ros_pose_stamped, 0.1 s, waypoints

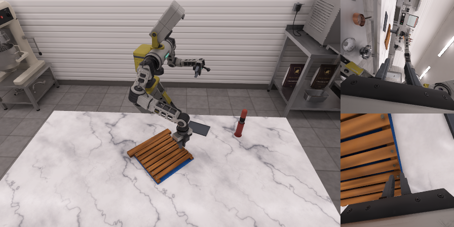R 389 -549 45, 0 0 -100, 55 84 0, 15. L 309 142 140, 0 -100 1, 0 1 100, 40. Base. Camera 585 -1324 987, -25 72 -65, 95 31 -1
right_pose: {position: {x: 0.3894, y: -0.5494, z: 0.0454}, orientation: {x: -0.286, y: -0.958, z: 0.000, w: 0.000}}
right_gripper: {position: 0.0155}
left_pose: {position: {x: 0.3095, y: 0.1418, z: 0.1397}, orientation: {x: 0.704, y: -0.001, z: 0.000, w: 0.710}}
left_gripper: {position: 0.0403}
base: {forward: 0.0000, left: 0.0000, turn_left: 0.000}

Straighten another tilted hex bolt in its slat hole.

right_pose: {position: {x: 0.3831, y: -0.5620, z: 0.0654}, orientation: {x: -0.393, y: -0.920, z: 0.000, w: 0.000}}
left_pose: {position: {x: 0.3099, y: 0.1417, z: 0.1402}, orientation: {x: 0.704, y: -0.001, z: 0.000, w: 0.710}}
base: {forward: 0.0000, left: 0.0000, turn_left: -0.001}
